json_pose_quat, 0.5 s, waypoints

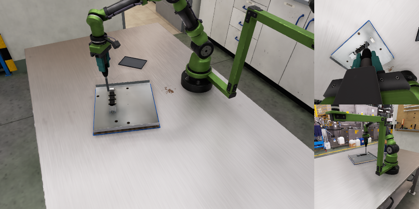R 455 -97 177, 0 0 -100, -71 -70 0, 30. Camera 634 802 752, -33 -66 -67, -90 44 0
{"arm": {"position": [0.455, -0.097, 0.177], "rotation": [0.000, 0.923, -0.385, -0.001], "gripper": 0.030}}

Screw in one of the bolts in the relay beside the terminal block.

{"arm": {"position": [0.459, -0.085, 0.169], "gripper": 0.000}}
